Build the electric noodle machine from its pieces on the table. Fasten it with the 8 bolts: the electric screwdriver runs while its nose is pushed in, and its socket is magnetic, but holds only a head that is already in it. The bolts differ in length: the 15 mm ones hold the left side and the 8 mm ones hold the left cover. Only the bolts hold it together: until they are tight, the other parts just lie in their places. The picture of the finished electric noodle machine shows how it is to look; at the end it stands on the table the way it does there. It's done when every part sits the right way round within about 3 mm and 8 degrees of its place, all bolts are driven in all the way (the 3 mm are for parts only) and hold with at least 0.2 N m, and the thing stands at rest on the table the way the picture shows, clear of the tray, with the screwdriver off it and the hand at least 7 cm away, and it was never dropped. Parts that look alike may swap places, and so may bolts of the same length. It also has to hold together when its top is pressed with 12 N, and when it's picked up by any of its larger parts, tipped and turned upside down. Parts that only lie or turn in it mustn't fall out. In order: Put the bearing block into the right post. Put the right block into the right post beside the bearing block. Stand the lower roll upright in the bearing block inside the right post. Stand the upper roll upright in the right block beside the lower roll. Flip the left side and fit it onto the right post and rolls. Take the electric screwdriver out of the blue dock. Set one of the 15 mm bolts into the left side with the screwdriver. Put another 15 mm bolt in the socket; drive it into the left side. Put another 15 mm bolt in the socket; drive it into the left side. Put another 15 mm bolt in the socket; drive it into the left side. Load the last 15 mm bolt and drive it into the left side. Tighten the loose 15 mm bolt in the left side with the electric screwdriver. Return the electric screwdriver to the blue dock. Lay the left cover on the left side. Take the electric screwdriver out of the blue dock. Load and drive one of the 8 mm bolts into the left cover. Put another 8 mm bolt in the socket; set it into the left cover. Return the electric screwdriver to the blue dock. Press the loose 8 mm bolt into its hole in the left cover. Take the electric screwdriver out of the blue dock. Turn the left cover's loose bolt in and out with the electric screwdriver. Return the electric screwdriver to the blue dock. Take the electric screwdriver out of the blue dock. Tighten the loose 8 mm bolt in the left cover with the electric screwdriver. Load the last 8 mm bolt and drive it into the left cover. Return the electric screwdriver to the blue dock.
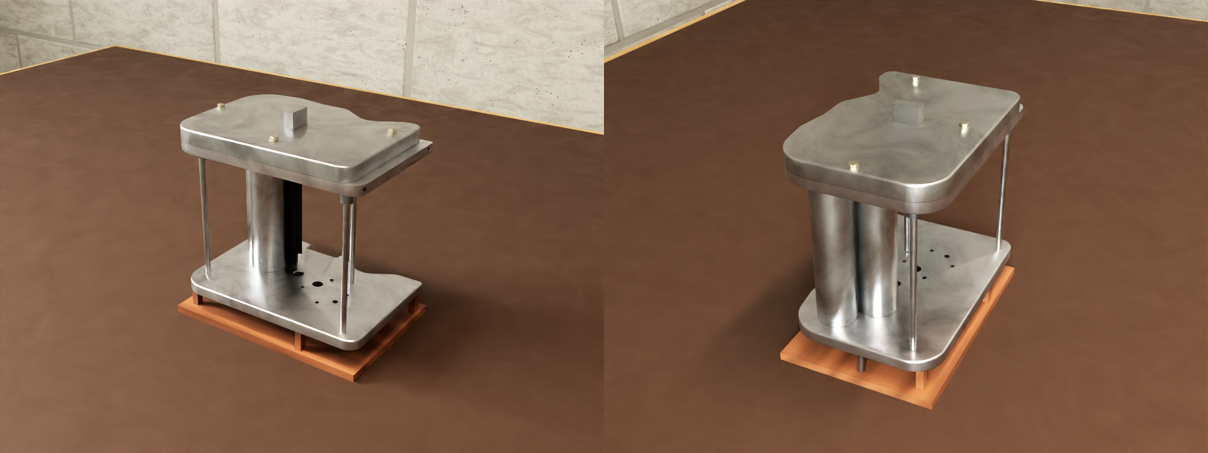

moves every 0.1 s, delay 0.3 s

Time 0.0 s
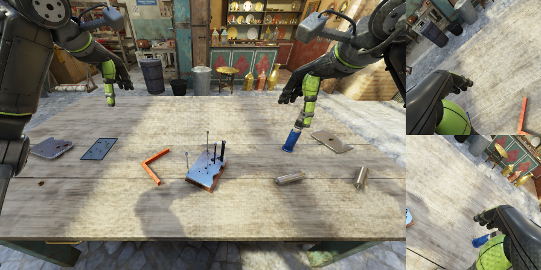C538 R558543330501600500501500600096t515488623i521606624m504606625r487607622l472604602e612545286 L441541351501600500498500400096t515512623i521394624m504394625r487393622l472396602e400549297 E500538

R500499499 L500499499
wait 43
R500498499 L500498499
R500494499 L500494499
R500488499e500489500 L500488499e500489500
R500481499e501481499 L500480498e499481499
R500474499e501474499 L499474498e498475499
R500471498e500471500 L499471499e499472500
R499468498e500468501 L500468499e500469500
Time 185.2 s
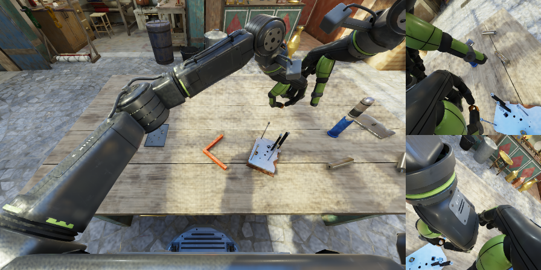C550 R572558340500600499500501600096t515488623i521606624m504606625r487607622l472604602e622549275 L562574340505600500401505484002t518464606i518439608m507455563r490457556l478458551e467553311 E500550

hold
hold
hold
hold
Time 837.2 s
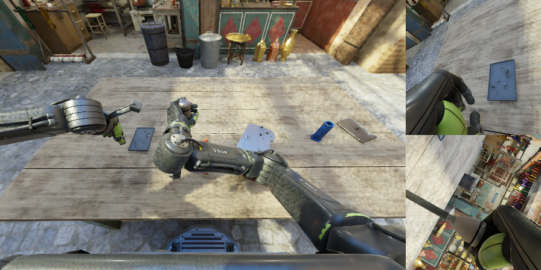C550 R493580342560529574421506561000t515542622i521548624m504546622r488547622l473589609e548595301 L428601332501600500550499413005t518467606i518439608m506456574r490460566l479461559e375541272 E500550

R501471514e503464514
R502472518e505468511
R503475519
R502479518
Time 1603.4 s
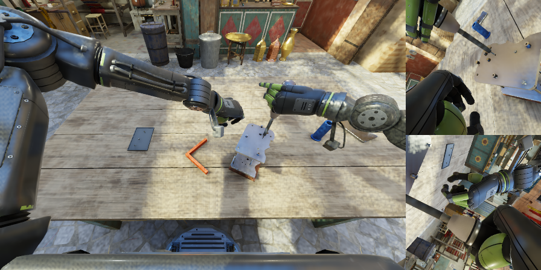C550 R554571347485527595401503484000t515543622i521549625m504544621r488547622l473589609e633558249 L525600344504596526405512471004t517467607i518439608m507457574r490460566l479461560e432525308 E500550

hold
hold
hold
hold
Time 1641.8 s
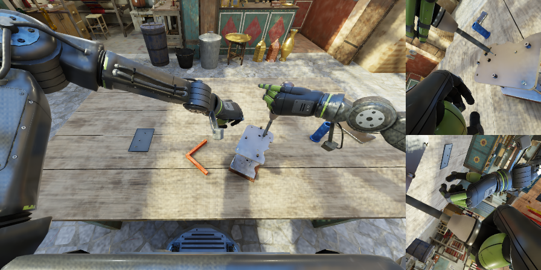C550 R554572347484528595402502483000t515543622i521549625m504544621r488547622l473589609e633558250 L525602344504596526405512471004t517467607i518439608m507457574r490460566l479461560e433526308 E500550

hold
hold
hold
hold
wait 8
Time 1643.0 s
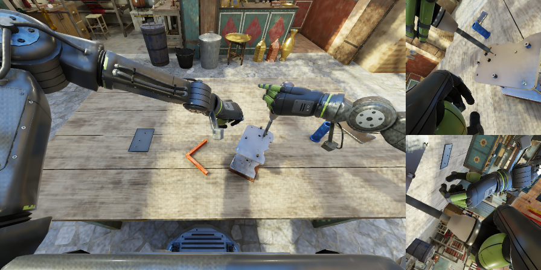C550 R554572347484528595402502483000t515543622i521549625m504544621r488547622l473589609e633558250 L525602344504596526405512471004t517467607i518439608m507457574r490460566l479461560e433526308 E500550

R499499499 L499500499
R499502499 L499503499
R499505499e500508500 L499506499
R499505498 L499505499
hold
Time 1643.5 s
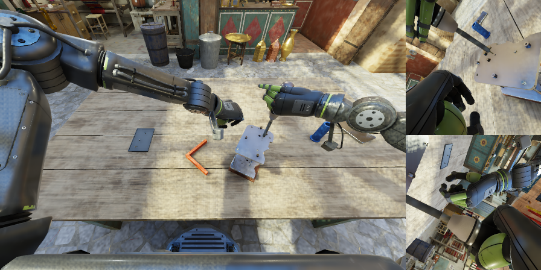C550 R554572347484527595402502483000t515543622i521549625m504544621r488547622l473589609e633558250 L525603344504596526405512471004t517467607i518439608m507457574r490460566l479461560e433526309 E500550

hold
hold
hold
R498500499
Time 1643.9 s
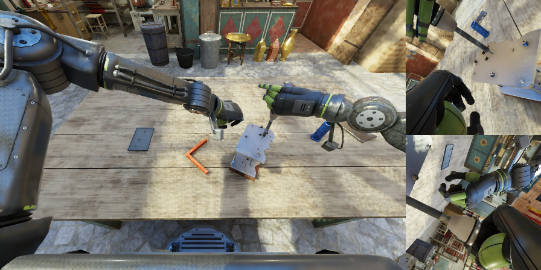C550 R554572347484528595402502483000t515543622i521549625m504544621r488547622l473589609e633559250 L525603344504596527405512471004t517467607i518439608m507457574r490460566l479461560e433526309 E500550

R498500499500500500500
hold
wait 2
R499499499 L499498499
R499496499 L499495499
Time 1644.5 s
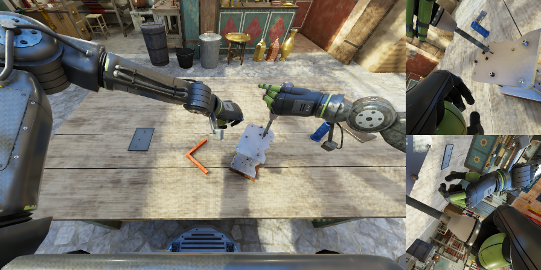C550 R554572347484528595402502483000t515543622i521549625m504544621r488547622l473589609e633559250 L525603345504596526405512471004t517467607i518439608m507457574r490460566l479461560e433526309 E500550

R499493499e500494500 L499492499
hold
R498495498
hold
hold
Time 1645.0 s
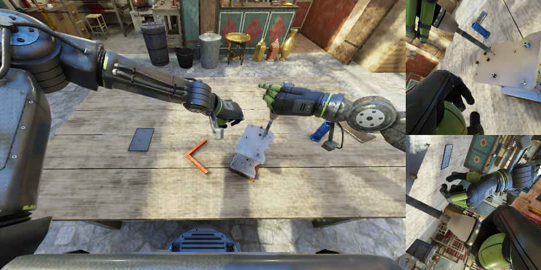C550 R554572348484528595402502483000t515543622i521549625m504544621r488547622l473589609e633559250 L525601344504596527405512471004t517467607i518439608m507457574r490460566l479461560e433526308 E500550

hold
R499498499
hold
hold
hold
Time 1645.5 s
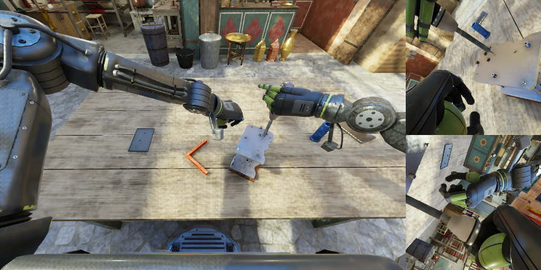C550 R554572347484527595402502483000t515543622i521549625m504544621r488547622l473589609e633559250 L525603344504596526405512471004t517467607i518439608m507457574r490460566l479461560e433526309 E500550

hold
hold
hold
hold
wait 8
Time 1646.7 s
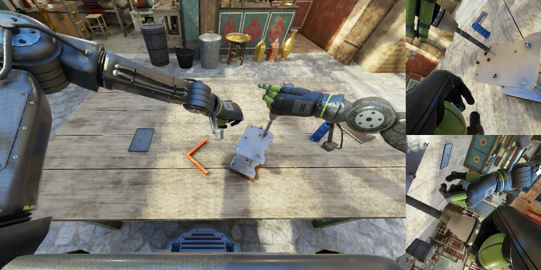C550 R554572347484527595402502483000t515543622i521549625m504544621r488547622l473589609e633559250 L525603344504596526405512471004t517467607i518439608m507457574r490460566l479461560e433526309 E500550

hold
hold
hold
hold
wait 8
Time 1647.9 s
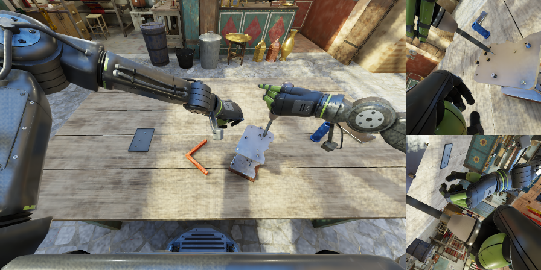C550 R554572347484527595402502483000t515543622i521549625m504544621r488547622l473589609e633559250 L525603344504596526405512471004t517467607i518439608m507457574r490460566l479461560e433526309 E500550

hold
hold
hold
hold
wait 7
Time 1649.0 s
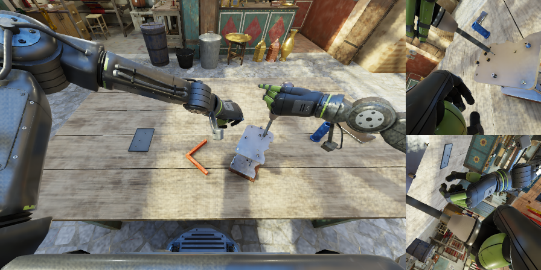C550 R554572347484527595402502483000t515543622i521549625m504544621r488547622l473589609e633559250 L525603344504596526405512471004t517467607i518439608m507457574r490460566l479461560e433526309 E500550

hold
R499498499
hold
hold
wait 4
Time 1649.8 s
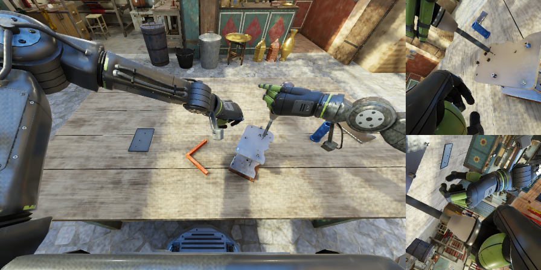C550 R554572347484527595402502483000t515543622i521549625m504544621r488547622l473589609e633559250 L525603344504596526405512471004t517467607i518439608m507457574r490460566l479461560e433526309 E500550

hold
hold
hold
hold
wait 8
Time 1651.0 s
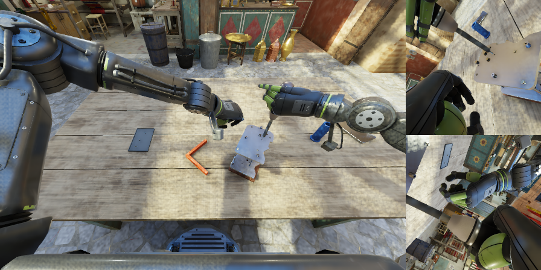C550 R554572347484527595402502483000t515543622i521549625m504544621r488547622l473589609e633559250 L525603344504596526405512471004t517467607i518439608m507457574r490460566l479461560e433526309 E500550

hold
hold
hold
hold
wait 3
